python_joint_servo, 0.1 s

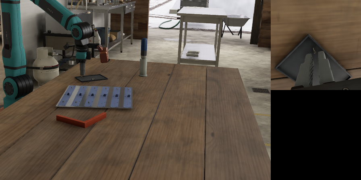R joints 33 -7 125 7 66 -34, 466 -228 33, 0 14 -99, 3 99 14, 11. Base. Camera 667 -2103 502, 4 96 -29, 100 -3 3
arm.servo_j([0.570, -0.119, 2.185, 0.130, 1.147, -0.595])
arm.gripper.move(0.011)
base.move(0.000, 0.000, 0.000)

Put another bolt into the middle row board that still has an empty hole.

arm.servo_j([0.570, -0.118, 2.188, 0.135, 1.144, -0.599])
